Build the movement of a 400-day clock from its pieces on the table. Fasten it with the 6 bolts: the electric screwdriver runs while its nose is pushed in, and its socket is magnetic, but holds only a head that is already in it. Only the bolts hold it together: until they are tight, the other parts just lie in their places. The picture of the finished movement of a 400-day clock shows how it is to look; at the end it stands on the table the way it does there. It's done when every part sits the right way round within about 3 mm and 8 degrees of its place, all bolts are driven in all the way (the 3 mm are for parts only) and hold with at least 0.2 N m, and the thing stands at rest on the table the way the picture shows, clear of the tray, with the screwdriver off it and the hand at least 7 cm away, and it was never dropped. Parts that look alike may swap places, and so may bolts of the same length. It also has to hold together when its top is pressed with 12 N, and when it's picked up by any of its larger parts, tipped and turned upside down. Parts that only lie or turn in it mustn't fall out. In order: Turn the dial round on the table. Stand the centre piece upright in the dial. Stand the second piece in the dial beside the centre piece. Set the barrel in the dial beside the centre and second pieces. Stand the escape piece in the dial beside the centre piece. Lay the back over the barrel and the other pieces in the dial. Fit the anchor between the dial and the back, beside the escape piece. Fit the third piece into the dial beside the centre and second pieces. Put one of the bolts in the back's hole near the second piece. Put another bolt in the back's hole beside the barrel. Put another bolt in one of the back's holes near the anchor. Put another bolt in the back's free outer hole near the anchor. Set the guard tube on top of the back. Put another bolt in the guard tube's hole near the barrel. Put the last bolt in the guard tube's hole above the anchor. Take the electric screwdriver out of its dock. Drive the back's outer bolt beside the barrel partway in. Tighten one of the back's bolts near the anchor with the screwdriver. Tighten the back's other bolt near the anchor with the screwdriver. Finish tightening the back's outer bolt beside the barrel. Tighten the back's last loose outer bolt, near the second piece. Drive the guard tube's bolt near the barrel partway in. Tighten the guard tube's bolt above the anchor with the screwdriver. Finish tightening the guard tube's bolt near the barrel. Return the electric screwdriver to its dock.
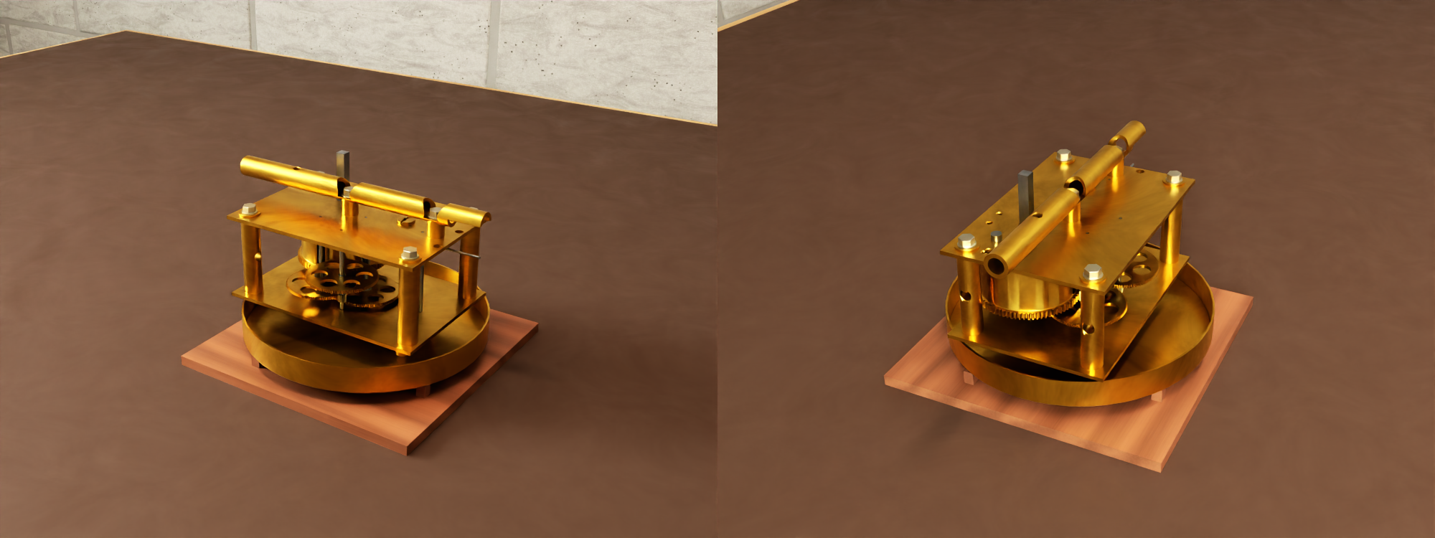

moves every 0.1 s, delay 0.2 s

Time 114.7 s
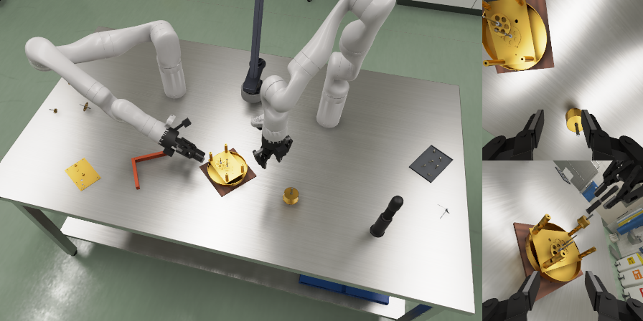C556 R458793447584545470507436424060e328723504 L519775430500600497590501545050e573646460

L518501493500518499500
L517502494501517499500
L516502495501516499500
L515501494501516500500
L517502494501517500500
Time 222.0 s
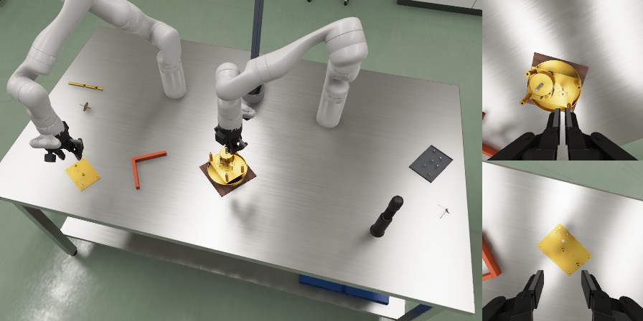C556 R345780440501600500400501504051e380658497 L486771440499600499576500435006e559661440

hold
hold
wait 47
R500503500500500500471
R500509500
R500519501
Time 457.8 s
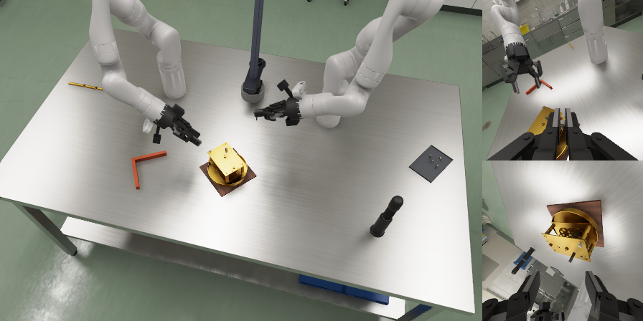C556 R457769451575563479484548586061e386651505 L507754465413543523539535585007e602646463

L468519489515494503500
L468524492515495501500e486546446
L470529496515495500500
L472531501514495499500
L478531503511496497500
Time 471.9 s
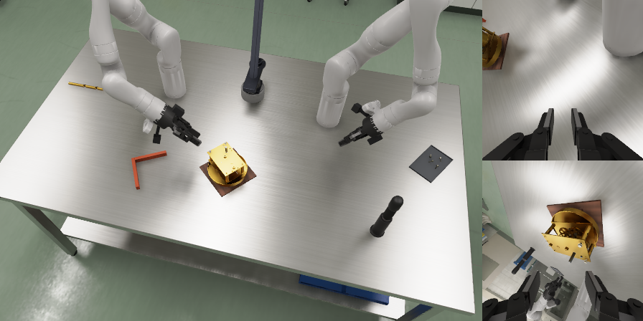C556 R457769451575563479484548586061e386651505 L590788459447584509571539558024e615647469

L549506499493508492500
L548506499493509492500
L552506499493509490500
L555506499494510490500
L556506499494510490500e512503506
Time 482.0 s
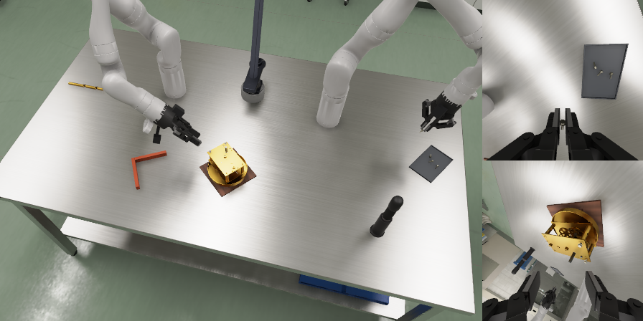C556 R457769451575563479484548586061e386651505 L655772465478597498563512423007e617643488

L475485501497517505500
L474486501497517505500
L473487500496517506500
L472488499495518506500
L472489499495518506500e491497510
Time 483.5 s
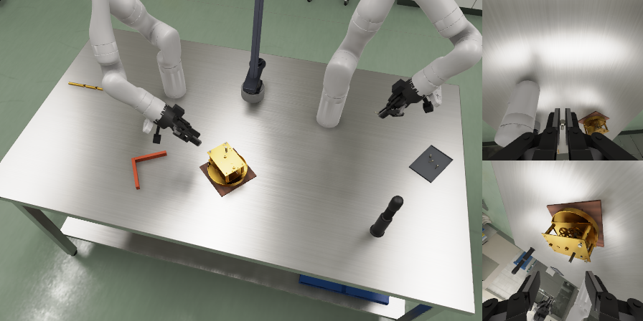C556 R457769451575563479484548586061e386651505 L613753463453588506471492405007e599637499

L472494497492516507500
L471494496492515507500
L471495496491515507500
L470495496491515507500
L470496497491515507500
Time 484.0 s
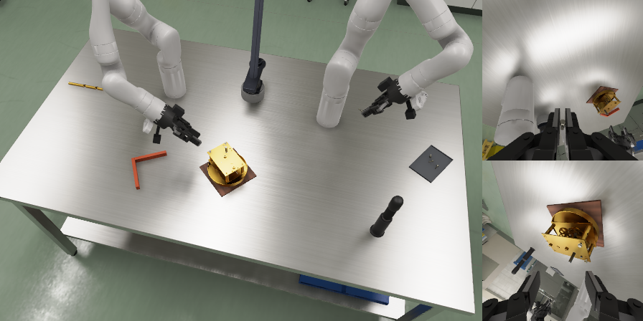C556 R457769451575563479484548586061e386651505 L598750462446583510447475419007e595636500

L471496497491515507500
L471496496491514507500
L476497497492512506500
L487498499
hold
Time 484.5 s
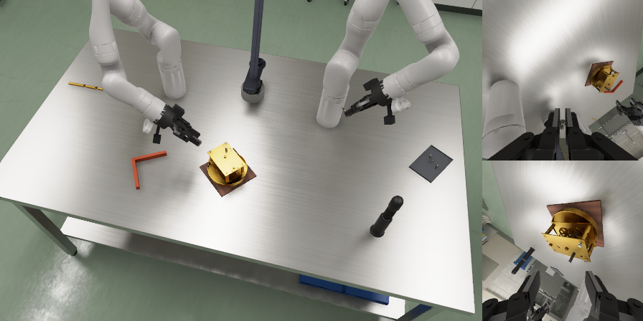C556 R457769451575563479484548586061e386651505 L582748459439578512432456442007e593636500

hold
hold
hold
L495500499498503501500
L484500497494508504500
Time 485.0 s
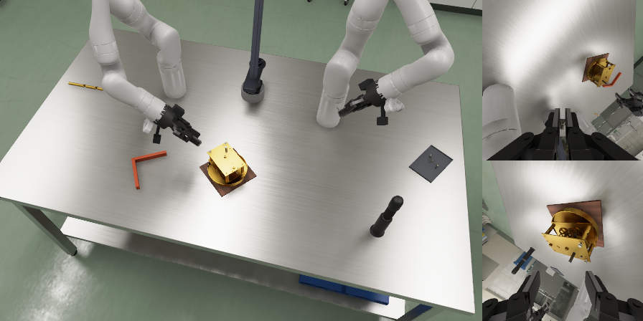C556 R457769451575563479484548586061e386651505 L579748459438577512430452447007e593636501

L474499496491512506500
L470499495490513507500
L470499495489514507500
L470499495489514508500
L470499494489513508500
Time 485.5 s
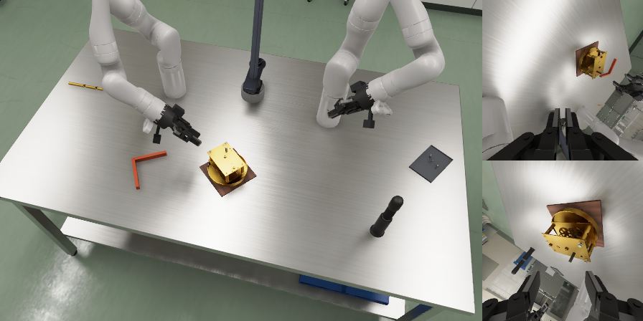C556 R457769451575563479484548586061e386651505 L568747457434574514427441467007e593636500

L470499494489513508500e510502494
L470501494488512508500
L470501494487512508500
L470502494487512508500
L471502494487512508500
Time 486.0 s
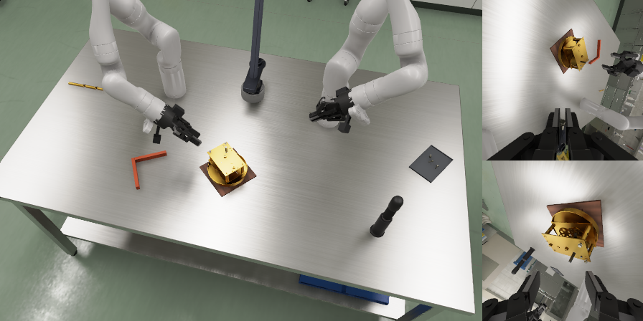C556 R457769451575563479484548586061e386651505 L552747454428567517431427498007e597637496

L471503493488512509500
L471503493487511508500
L472503492487511508500
L473504493487510508500
L474505492487510508500
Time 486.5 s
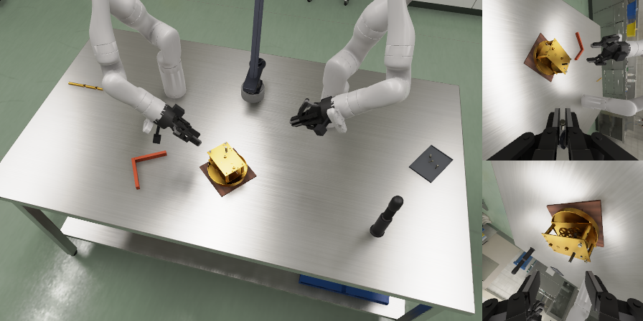C556 R457769451575563479484548586061e386651505 L537749450423561519445422530007e604639487

L473505493487510508500
L473505492486509508500
L473506492486509509500
L473507491486509509500
L474508489486509509500
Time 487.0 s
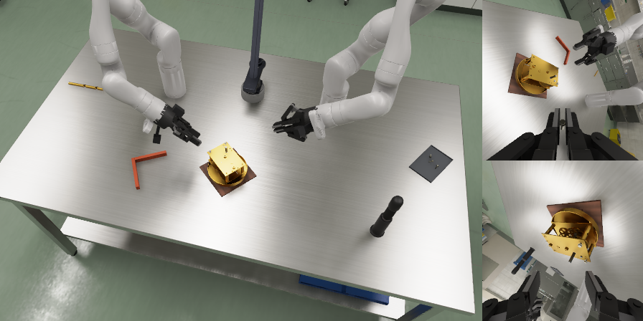C556 R457769451575563479484548586061e386651505 L522751446419554521465426557007e611644473

L473508489485509508500
L473509490485509508500
L473510490485508509500
L475511488485508509500e514536459
L476512488485507509500
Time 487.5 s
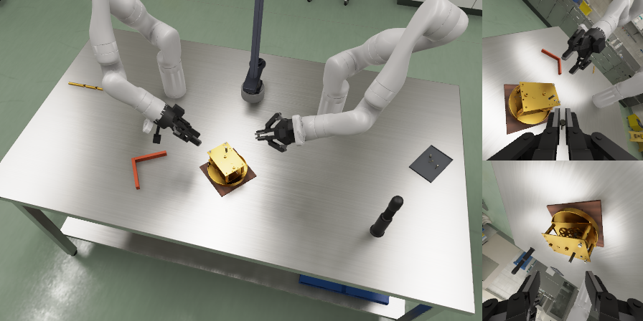C556 R457769451575563479484548586061e386651505 L508756441415547522487439579007e617656454

L476513488485507509500
L477514488485507509500
L478514488485507509500
L479515487485506509500
L480516487485506508500
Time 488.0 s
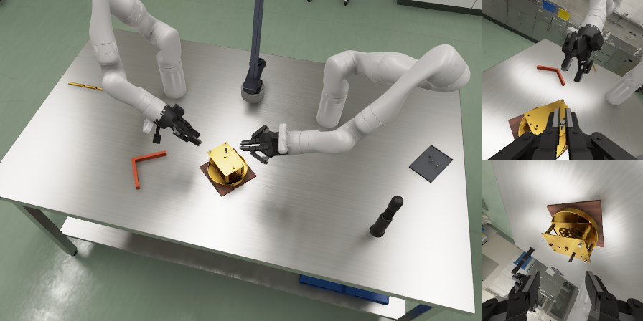C556 R457769451575563479484548586061e386651505 L495762436411539523508462592007e623676433

L482518487486506508500
L483518487486506509500
L485519488487505508500
L489518491490503506500
L493518495494502503500
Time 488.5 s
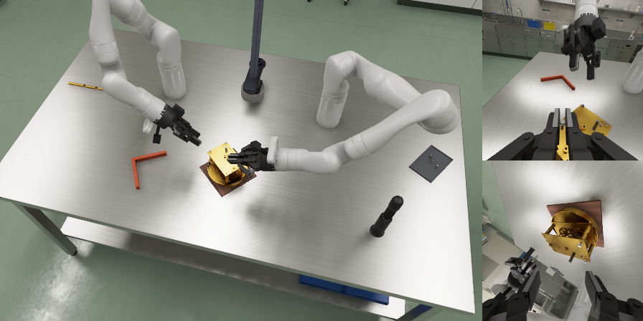C556 R457769451575563479484548586061e386651505 L486771429408531525523490597007e623700418

L497517497
L499514500
L501510500
L501506499
L500504499
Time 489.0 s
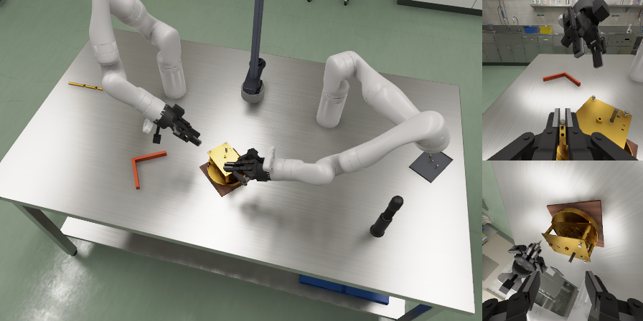C556 R457769451575563479484548586061e386651505 L483779427408529525525498597007e623714412

L500503500
hold
hold
hold
hold
hold
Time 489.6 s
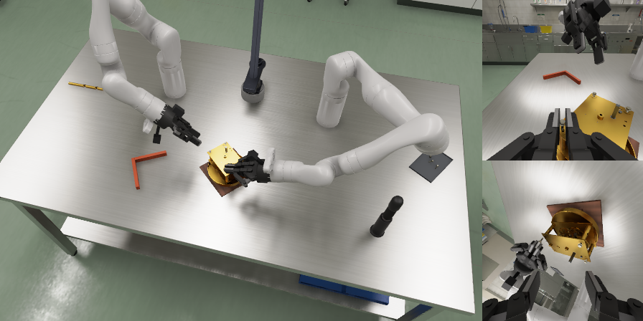C556 R457769451575563479484548586061e386651505 L483781427408529525525498597007e623716412

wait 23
Le502505500
hold
hold
hold
hold
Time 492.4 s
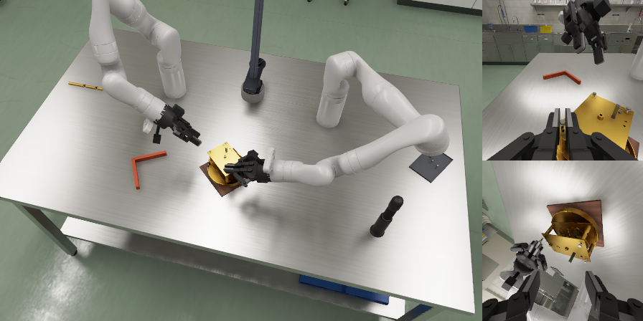C556 R457769451575563479484548586061e386651505 L483781427408529525525498597007e623717412

hold
L500501501
L500502501
L500502501
L500502500
L500501500
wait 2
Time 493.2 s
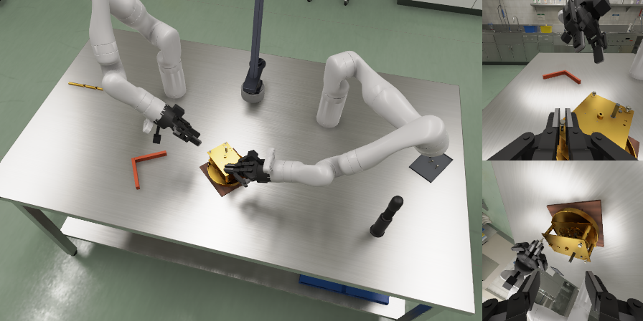C556 R457769451575563479484548586061e386651505 L483782427408529525525498597007e624718412

hold
Le506510500
hold
hold
hold
hold
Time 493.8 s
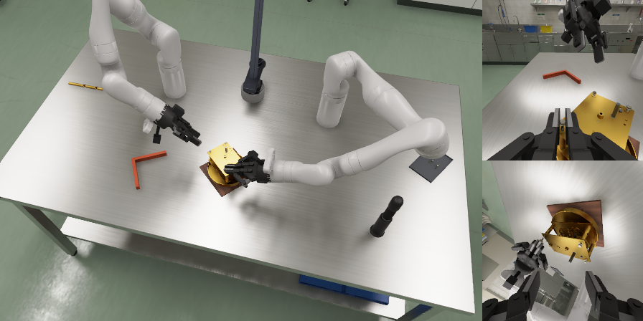C556 R457769451575563479484548586061e386651505 L483782427408529525525498597007e625721412

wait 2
L500501500
L500504500
L500504500
hold
L500500500
L500500500
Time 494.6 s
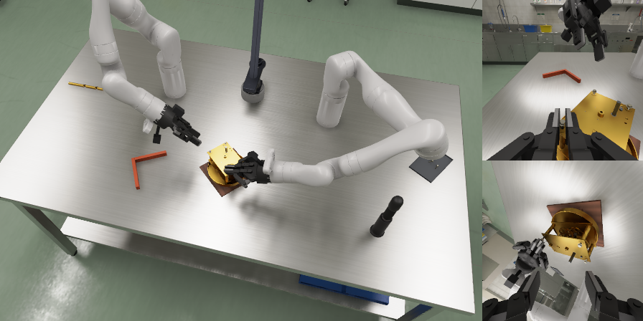C556 R457769451575563479484548586061e386651505 L483783427408529525525498597007e625722412

hold
hold
L500501500
L500503500
hold
L500501500500500500515
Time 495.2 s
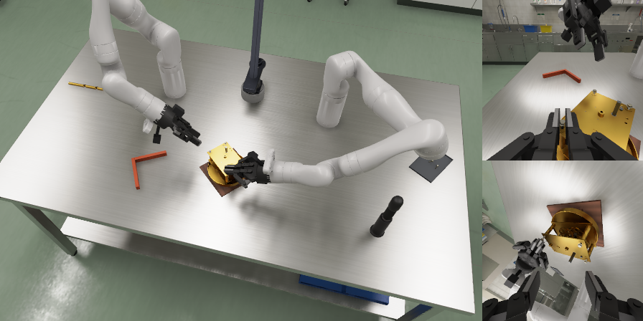C556 R457769451575563479484548586061e386651505 L483783427408529525525498597007e625722412

L500500500500500500506
hold
hold
hold
hold
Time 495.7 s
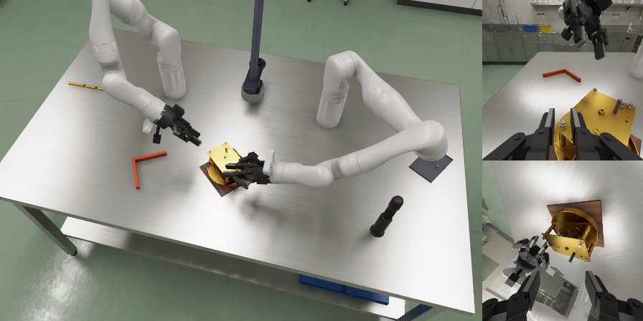C556 R457769451575563479484548586061e386651505 L483784427408529525525498597018e625723411

hold
hold
hold
hold
hold
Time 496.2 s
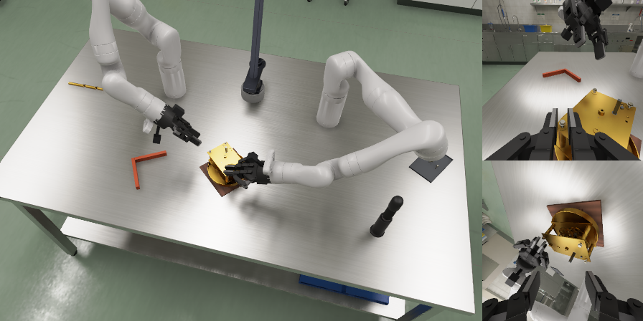C556 R457769451575563479484548586061e386651505 L483784427408529525525498597013e625723411

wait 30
L500499500
L500496500
L500491500
L501484500
L505479501502499498511
L512477501506497496500
L519479502509496494500
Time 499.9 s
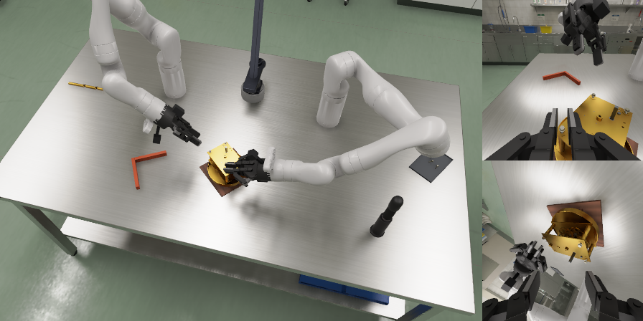C556 R457769451575563479484548586061e386651505 L483779427408529525525498597013e625719412

L525482503512495492500
L529484504514495491500
L532486504515494490500
L533487504515493490500
L534489505514493490500
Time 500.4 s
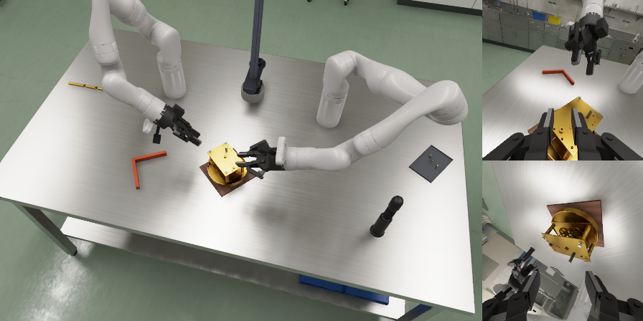C556 R457769451575563479484548586061e386651505 L495769429410537523515476596024e629696422

L535491504514493490500e493452536
L535492504514493490500
L534493503514492490500
L534494504514492490500
L534494504514492490500
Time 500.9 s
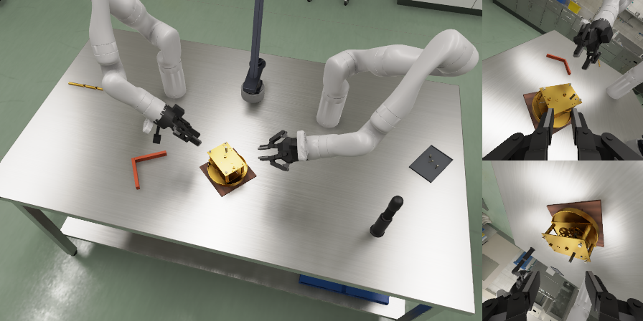C556 R457769451575563479484548586061e386651505 L513764431414547522495451587024e627671441

L535495504514491490500
L536497505513491490500
L536497505513490490500
L536497504513490490500
L536498504513490490500
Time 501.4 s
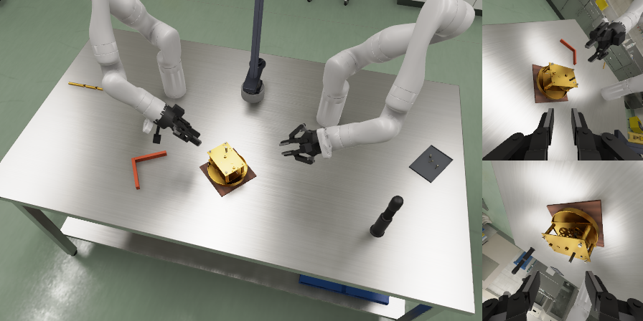C556 R457769451575563479484548586061e386651505 L532761434420556520471434570024e622656458

L537499504513490491500
L537500504513489491500
L537500504512489490500
L537500504512489490500
L537500504512489491500
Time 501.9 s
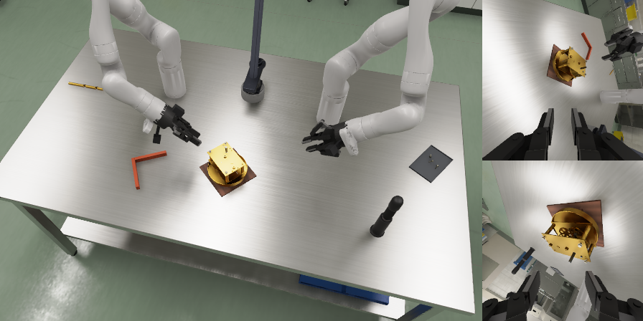C556 R457769451575563479484548586061e386651505 L551760436426564518448427545024e617648470

L536501504511488491500
L535502504510488491500
L535502504510488491500
L536502503510487491500
L536502503510487491500
